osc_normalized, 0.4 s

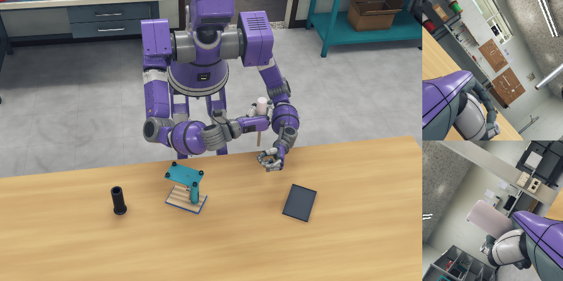R 439 147 392, -80 58 13, 59 81 4, 0, tips 35 63 103, 20 37 69, 6 36 68, -9 33 63. L 485 132 140, 26 -96 6, -95 -27 -15, 0, tips 18 -41 105, 19 -53 107, 6 -45 63, -10 -43 56. Base. Camera 1502 -246 1362, -68 13 -72, 17 99 3

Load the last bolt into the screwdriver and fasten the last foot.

[0.000, 0.003, -0.001, 0.004, -0.005, -0.007, 1.00, 0.000, 0.000, 0.000, 0.000, 0.000, 0.000, -0.007, -0.005, 0.000, 0.000, 0.000, 0.000, -0.033, -0.059, 0.089, -0.233, 0.040, 0.184, 1.00, 0.000, 0.000, 0.000, 0.000, 0.000, 0.000, 0.000, 0.000, 0.000, 0.000, 0.000, 0.000, 0.000, 0.000, 0.000]
